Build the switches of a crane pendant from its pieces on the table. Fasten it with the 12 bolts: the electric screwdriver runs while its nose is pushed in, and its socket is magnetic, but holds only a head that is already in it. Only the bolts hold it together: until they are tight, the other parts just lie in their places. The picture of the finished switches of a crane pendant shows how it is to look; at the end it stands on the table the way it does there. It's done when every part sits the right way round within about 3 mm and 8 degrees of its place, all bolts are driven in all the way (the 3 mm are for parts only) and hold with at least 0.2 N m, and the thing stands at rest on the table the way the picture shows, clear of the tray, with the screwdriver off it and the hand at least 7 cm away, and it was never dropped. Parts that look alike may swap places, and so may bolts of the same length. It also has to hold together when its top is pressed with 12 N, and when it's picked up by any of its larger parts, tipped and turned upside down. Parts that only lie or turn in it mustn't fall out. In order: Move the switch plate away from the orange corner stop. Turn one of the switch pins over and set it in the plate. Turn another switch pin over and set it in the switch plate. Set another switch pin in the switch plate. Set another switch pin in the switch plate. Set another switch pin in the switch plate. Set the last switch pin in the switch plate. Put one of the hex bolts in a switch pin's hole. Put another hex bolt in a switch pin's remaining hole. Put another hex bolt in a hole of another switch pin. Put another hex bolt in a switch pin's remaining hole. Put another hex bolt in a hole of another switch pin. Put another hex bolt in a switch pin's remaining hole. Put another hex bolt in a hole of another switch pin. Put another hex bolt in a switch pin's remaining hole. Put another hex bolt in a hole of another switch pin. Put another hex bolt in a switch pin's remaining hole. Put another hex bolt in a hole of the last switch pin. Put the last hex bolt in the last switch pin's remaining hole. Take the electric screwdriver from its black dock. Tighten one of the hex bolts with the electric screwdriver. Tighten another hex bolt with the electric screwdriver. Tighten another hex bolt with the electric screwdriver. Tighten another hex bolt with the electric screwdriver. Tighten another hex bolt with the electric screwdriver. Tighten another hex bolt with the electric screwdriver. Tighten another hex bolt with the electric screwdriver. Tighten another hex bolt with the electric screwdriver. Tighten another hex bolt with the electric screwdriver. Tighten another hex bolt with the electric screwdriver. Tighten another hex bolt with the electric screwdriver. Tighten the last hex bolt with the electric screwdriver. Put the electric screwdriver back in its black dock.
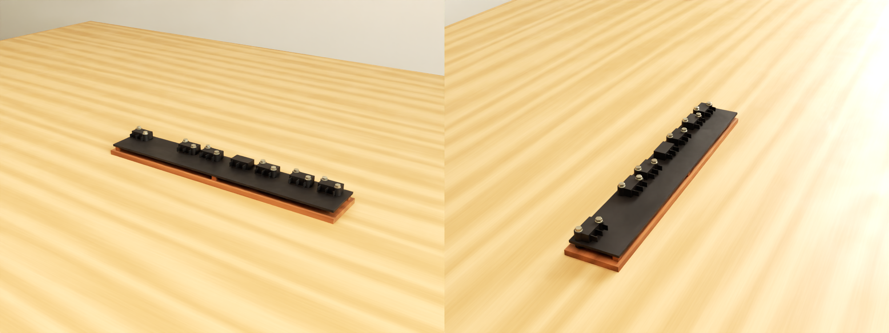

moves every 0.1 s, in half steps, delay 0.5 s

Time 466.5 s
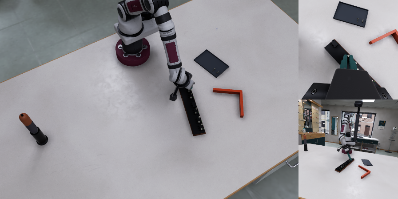C559 R543787434528590533578499437006

hold
hold
hold
hold
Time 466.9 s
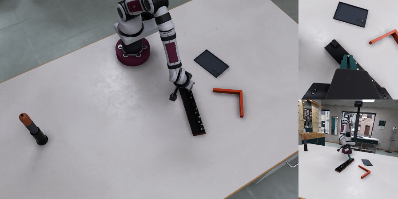C559 R543786434528590533578499437006

hold
hold
hold
hold
